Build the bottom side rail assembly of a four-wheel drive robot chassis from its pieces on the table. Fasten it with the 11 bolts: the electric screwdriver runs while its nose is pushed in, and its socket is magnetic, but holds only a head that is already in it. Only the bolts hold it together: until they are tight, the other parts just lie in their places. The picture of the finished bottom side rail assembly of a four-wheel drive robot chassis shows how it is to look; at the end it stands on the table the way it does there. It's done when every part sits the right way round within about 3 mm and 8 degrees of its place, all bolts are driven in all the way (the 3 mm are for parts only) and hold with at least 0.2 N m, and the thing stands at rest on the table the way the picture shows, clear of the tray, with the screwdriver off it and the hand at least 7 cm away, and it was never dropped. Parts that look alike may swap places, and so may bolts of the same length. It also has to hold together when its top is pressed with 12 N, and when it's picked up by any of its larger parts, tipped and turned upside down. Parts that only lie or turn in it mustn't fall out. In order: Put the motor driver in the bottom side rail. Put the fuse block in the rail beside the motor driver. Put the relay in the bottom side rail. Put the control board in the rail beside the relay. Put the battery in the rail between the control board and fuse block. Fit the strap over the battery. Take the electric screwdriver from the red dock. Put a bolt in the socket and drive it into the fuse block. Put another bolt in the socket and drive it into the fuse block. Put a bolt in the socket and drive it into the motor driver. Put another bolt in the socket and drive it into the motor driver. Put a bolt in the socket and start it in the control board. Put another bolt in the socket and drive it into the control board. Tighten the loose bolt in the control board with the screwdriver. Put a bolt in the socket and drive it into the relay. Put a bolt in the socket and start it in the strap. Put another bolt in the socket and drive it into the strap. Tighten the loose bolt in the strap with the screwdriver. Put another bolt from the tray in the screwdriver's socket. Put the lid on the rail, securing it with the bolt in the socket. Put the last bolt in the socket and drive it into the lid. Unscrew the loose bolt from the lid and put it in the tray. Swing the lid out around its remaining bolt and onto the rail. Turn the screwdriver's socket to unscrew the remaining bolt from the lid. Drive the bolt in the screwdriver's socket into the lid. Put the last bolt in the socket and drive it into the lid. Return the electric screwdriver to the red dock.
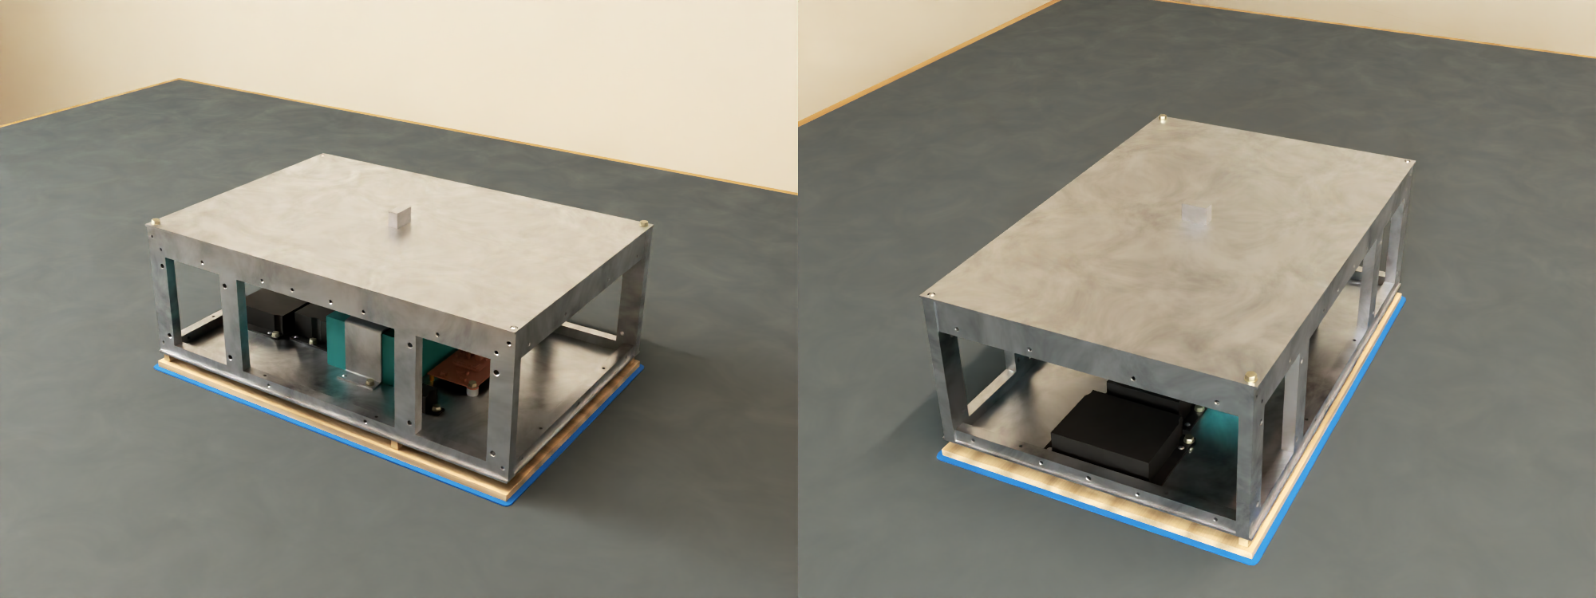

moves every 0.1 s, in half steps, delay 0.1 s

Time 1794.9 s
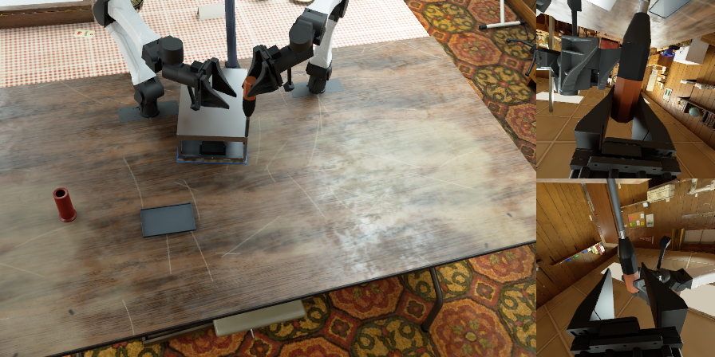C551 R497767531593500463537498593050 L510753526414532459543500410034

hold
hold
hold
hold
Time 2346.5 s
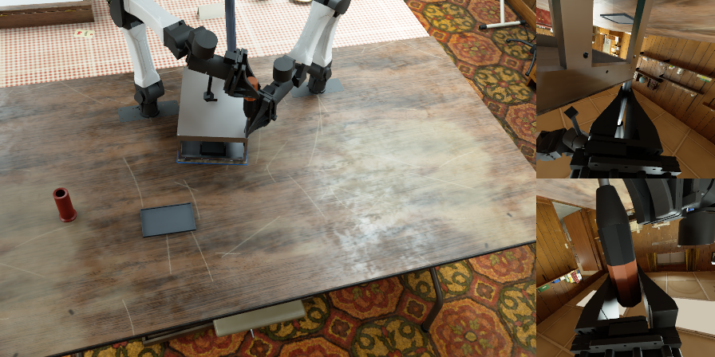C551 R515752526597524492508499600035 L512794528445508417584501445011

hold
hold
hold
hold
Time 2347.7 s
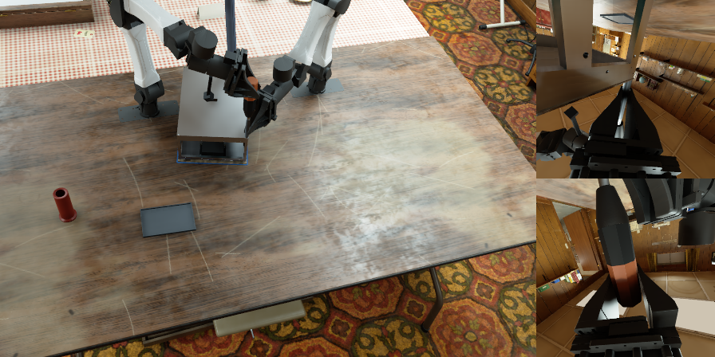C551 R515752526597524492508499600035 L512794528445508417584501445011

hold
hold
hold
hold
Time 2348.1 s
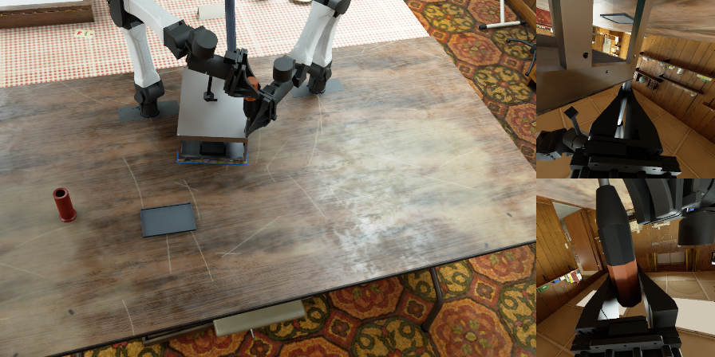C551 R515752526597524492508499600035 L512794528445508417584501445011

hold
hold
hold
hold
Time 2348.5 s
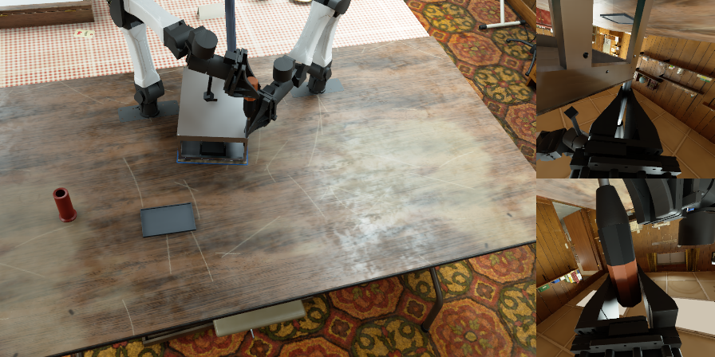C551 R515752526597524492508499600035 L512794528445508417584501445011

hold
hold
hold
hold
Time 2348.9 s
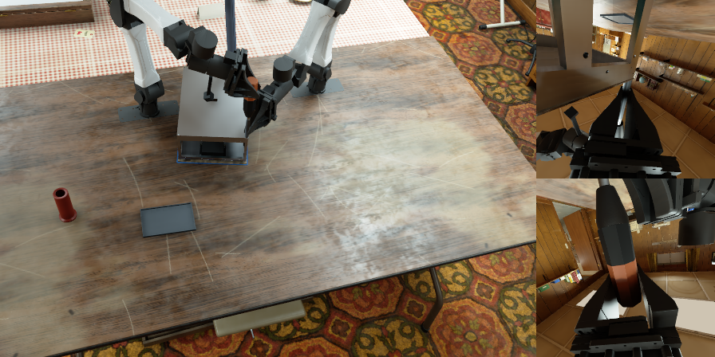C551 R515752526597524492508499600035 L512794528445508417584501445011

hold
hold
hold
hold
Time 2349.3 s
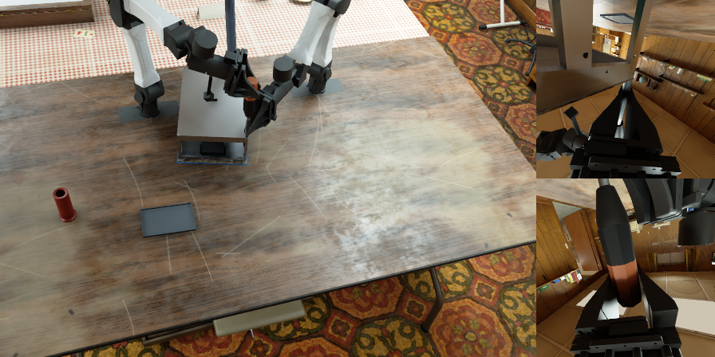C551 R515752526597524492508499600035 L512794528445508417584501445011

hold
hold
hold
hold
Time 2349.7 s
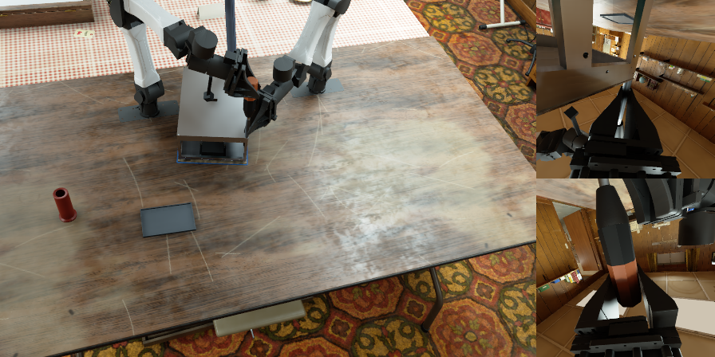C551 R515752526597524492508499600035 L512794528445508417584501445011

hold
hold
hold
hold
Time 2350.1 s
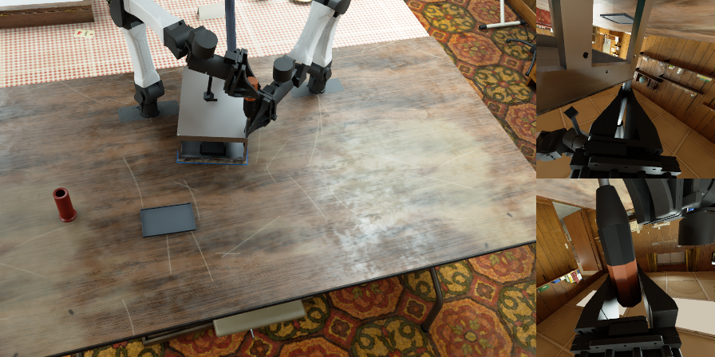C551 R515752526597524492509499600035 L512794528445508417584501445011

hold
hold
hold
hold
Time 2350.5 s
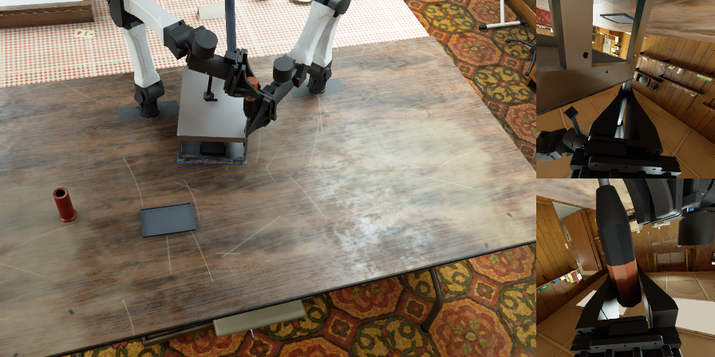C551 R515752526597524492509499600035 L512794528445508417584501445011

hold
hold
R500498500498500499527
hold
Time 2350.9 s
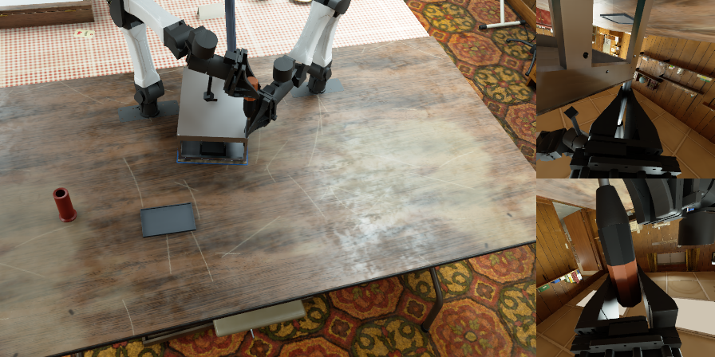C551 R515752526597524492509499600035 L512794528445508417584501445011

hold
R501500498500500500500
hold
hold
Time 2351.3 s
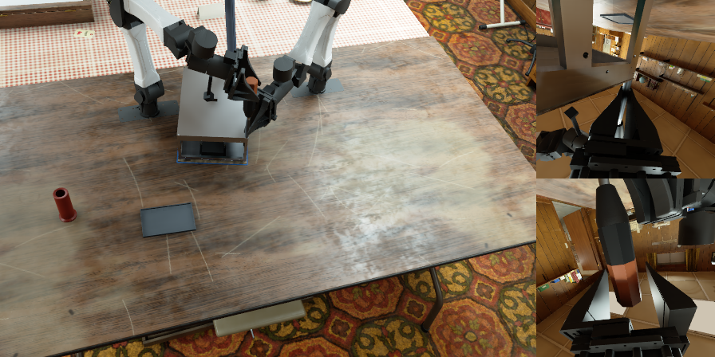C551 R515752526597524492508499600062 L512794528445508417584501445011

hold
hold
hold
hold
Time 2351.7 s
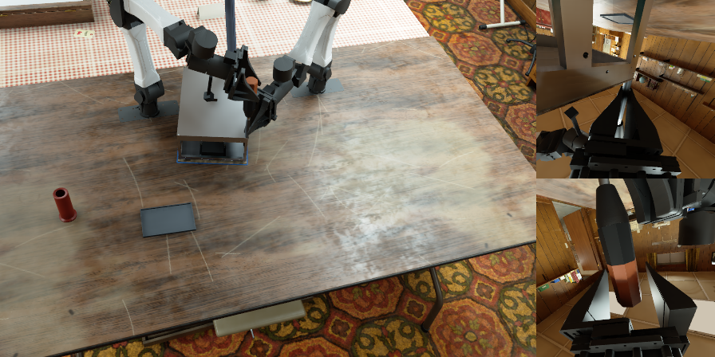C551 R515752526597524492508499600062 L512794528445508417584501445011

hold
hold
hold
R500500500
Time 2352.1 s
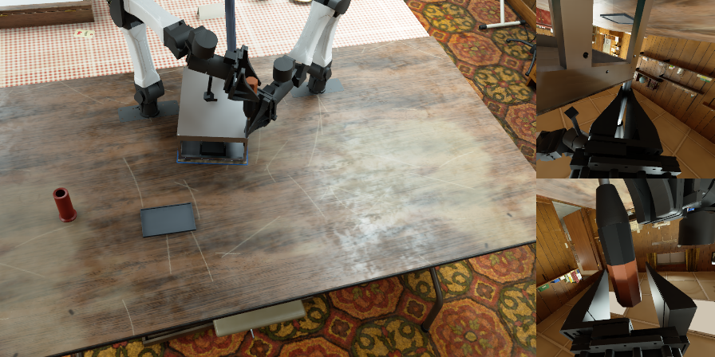C551 R515752526597524492508499600062 L512794528445508417584501445011

hold
hold
hold
hold
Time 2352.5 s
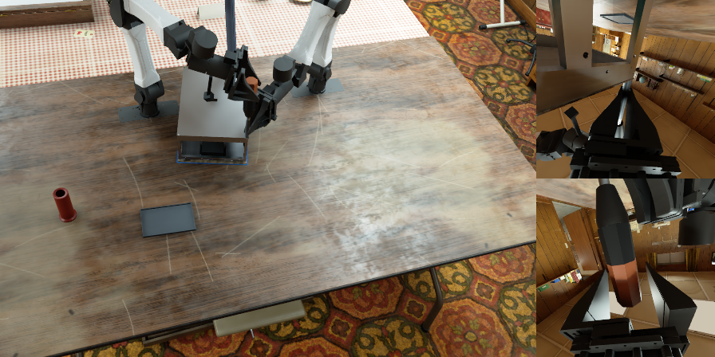C551 R515752526597524492508499600062 L512794528445508417584501445011

hold
L499500502501500503523
hold
hold
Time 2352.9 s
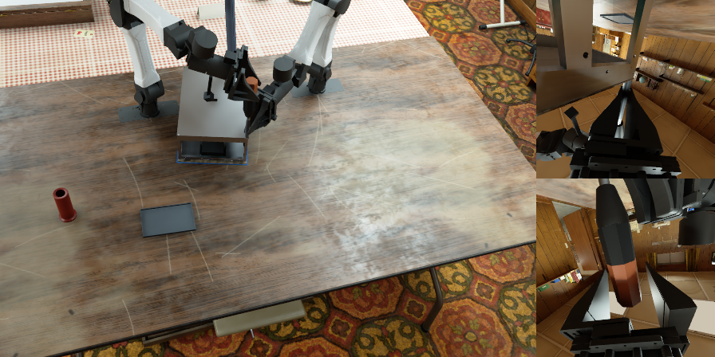C551 R515752526597524492508499600062 L512794528445508417584501445022

hold
hold
hold
hold
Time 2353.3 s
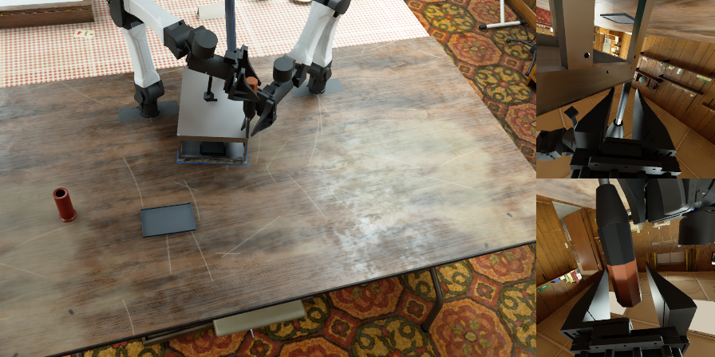C551 R515752526597524492508499600062 L512794528445508417584501445034

hold
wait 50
R496498500
R488498501
R479496501
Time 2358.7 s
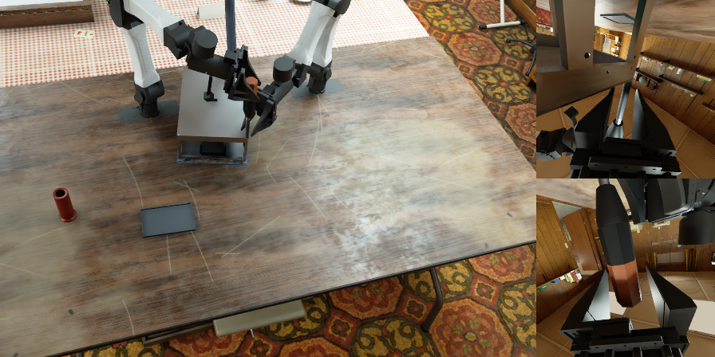C551 R515752526597524492508499600062 L512794528445508417584501445034

R468494502
R457490501
R449488503
R453482510
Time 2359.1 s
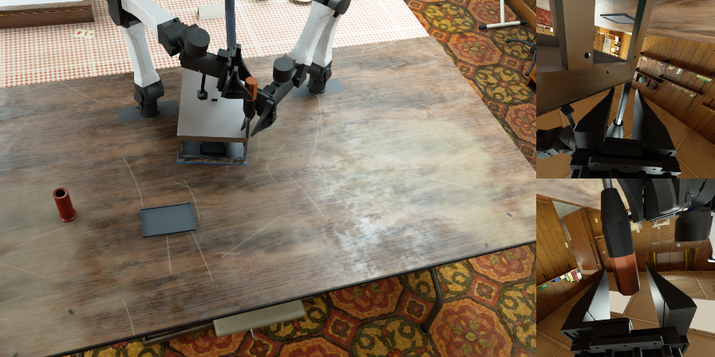C551 R509750526597524492508500600062 L512794528445508417584501445034

R458472517
R466460528505500498500
R471454539513502497500
R471454548519506498500
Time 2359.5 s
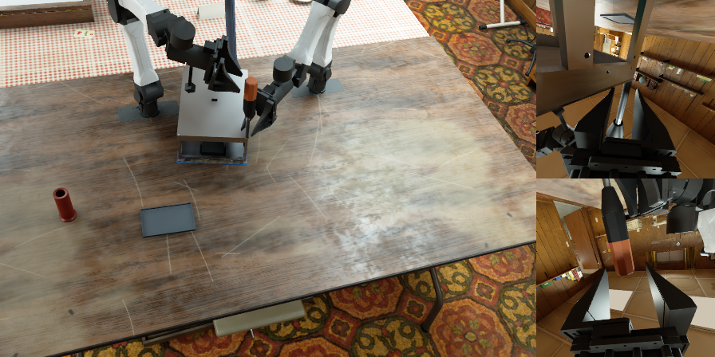C551 R501745529597523492509499600062 L512794528445508417584501445034

R468460551526508497500
R466472545531510500500
R469486540536512500500
R471498530538514504500
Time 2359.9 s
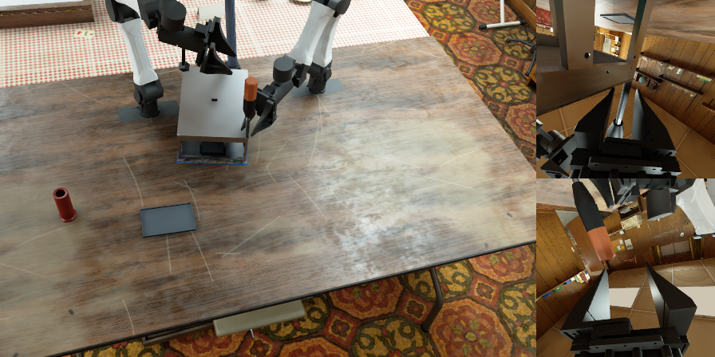C551 R495738538597523491513484598062 L512794528445508417584501445034

R476506521538514504500
R481512515538514504500
R483516512538514504500
R487518509540514505500
